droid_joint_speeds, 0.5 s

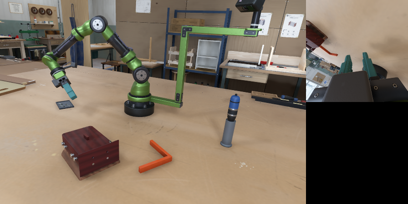R joints 53 36 -9 95 -8 107 -62, 237 -247 109, 5 67 -74, -68 -52 -52, 29. Camera 928 512 450, -85 -39 -35, -44 90 5

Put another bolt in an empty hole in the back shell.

[0.05, 0.57, -0.57, -0.63, -0.10, 0.47, 0.40, 0.69]
